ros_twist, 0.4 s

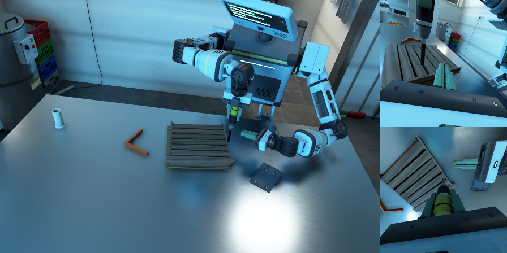R 502 -20 226, 0 0 -100, -1 100 0, 32. L 452 38 114, -20 -97 -15, -98 20 0, 2. Base. Camera 1493 109 937, -74 -24 -63, -36 93 7

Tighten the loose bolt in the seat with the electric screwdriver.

right_twist: {linear: {x: -0.002, y: 0.002, z: -0.080}, angular: {x: 0.00, y: 0.00, z: -0.01}}
right_gripper: {position: 0.015}
left_twist: {linear: {x: 0.000, y: 0.000, z: 0.000}, angular: {x: 0.00, y: 0.00, z: 0.00}}
left_gripper: {position: 0.003}
cmd_vel: {linear: {x: 0.000, y: 0.000}, angular: {z: 0.000}}
